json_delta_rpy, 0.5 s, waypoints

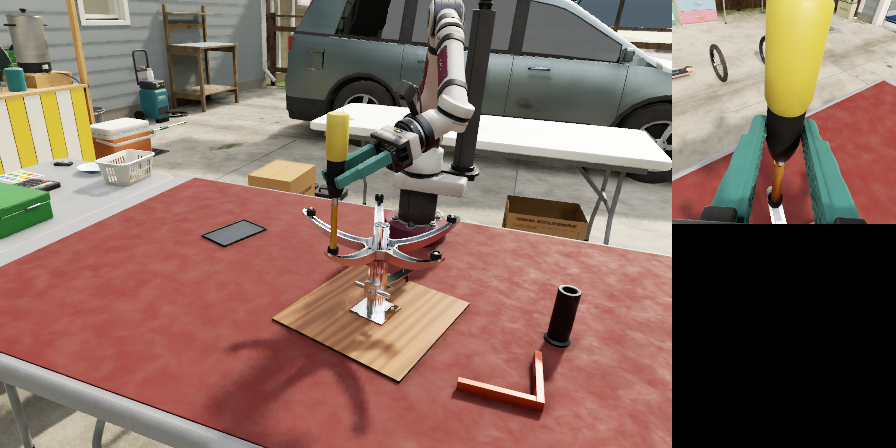R 549 -32 325, 74 -59 -34, -62 -78 0, 29. Camera 1217 218 557, -86 -32 -40, -36 93 3

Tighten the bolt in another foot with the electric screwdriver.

{"arm": {"position": {"x": -5.9, "y": -4.0, "z": 25.8}, "rotation": {"roll": 0.2, "pitch": 0.0, "yaw": -0.3}, "grip": 0.00}}
